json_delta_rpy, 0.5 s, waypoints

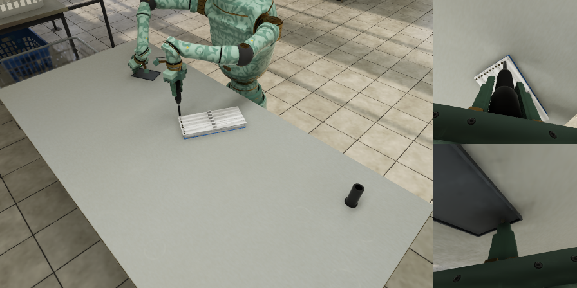R 546 -388 23, 6 -57 -82, 99 11 0, 0. L 628 153 184, 1 0 -100, -96 -27 -1, 34. Base. Camera 1275 1115 965, -48 -53 -70, -73 68 -1

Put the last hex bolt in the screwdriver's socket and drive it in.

{"right": {"position": {"x": -1.6, "y": 15.7, "z": 0.5}}, "left": {"position": {"x": -0.2, "y": 0.0, "z": 1.0}, "grip": 0.22}, "base": {"forward": 0.0, "left": -0.1, "turn_left": 0.0}}
